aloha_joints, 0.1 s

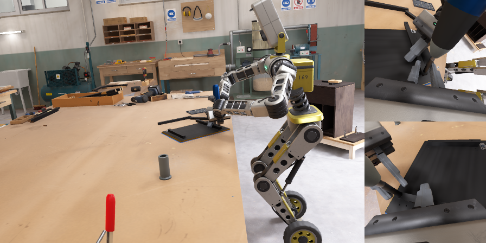R joints 72 19 -101 101 -148 30 47, 436 131 23, 36 73 -58, 90 -44 1, 0. L joints 30 66 -45 112 -66 52 -58, 387 159 54, 10 -82 -57, -98 -18 8, 26. Torso joints 312. Base. Camera 317 1846 521, 15 -95 -26, -99 -13 -8
[0.517, 1.158, -0.782, 1.958, -1.157, 0.905, -1.012, 0.23, 1.257, 0.323, -1.765, 1.756, -2.590, 0.529, 0.825, 0.00, 0.312, 0.000, 0.000, 0.000]

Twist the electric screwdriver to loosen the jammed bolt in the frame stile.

[0.646, 0.990, -0.804, 1.723, -1.068, 1.275, -1.245, 0.23, 1.254, 0.307, -1.796, 1.725, -2.561, 0.535, 0.816, 0.00, 0.311, 0.000, 0.000, 0.000]
